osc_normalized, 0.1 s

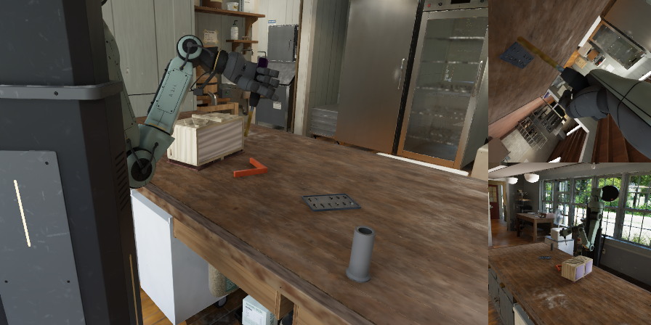R 261 -434 336, -60 -79 -12, 78 -54 -33, 0, tips 44 76 123, 27 49 78, 7 48 78, -13 44 72. Base. Camera -622 -312 425, 95 -3 -32, -3 -100 2

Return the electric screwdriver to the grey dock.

[-0.119, -0.074, -0.021, 0.009, -0.003, -0.005, 1.00, 0.000, 0.000, 0.000, 0.000, 0.000, 0.000, 0.000, 0.000, 0.000, 0.000, 0.000, 0.000, 0.000, 0.000, 0.000]
